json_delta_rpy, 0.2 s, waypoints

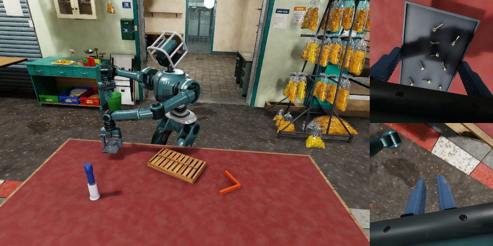R 400 -250 1034, 0 0 -100, 99 -13 0, 20. L 553 18 830, 0 1 -100, -64 76 1, 96. Base. Camera 1109 1148 1625, -65 -60 -47, -69 73 3

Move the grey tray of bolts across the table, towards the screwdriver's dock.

{"right": {"position": {"x": -0.5, "y": -0.1, "z": 0.3}}, "left": {"position": {"x": 2.0, "y": -13.8, "z": -15.0}, "rotation": {"roll": 0.0, "pitch": 0.0, "yaw": -1.0}, "grip": 0.78}, "base": {"forward": -0.1, "left": 0.1, "turn_left": 0.0}}
